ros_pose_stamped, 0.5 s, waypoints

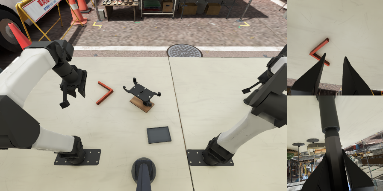R 374 -631 151, 35 -68 -65, 89 46 0, 30. L 291 305 160, 24 0 -97, 0 100 0, 40. Camera -85 0 639, 62 0 -78, 0 -100 0
right_pose: {position: {x: 0.3738, y: -0.6307, z: 0.1506}, orientation: {x: 0.472, y: 0.776, z: -0.219, w: 0.356}}
right_gripper: {position: 0.0301}
left_pose: {position: {x: 0.2910, y: 0.3052, z: 0.1605}, orientation: {x: 0.000, y: 0.992, z: -0.002, w: 0.123}}
left_gripper: {position: 0.0400}

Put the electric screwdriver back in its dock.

right_pose: {position: {x: 0.3737, y: -0.6306, z: 0.1495}, orientation: {x: 0.471, y: 0.777, z: -0.219, w: 0.356}}
right_gripper: {position: 0.0600}
left_pose: {position: {x: 0.2909, y: 0.3051, z: 0.1604}, orientation: {x: 0.000, y: 0.992, z: -0.002, w: 0.122}}
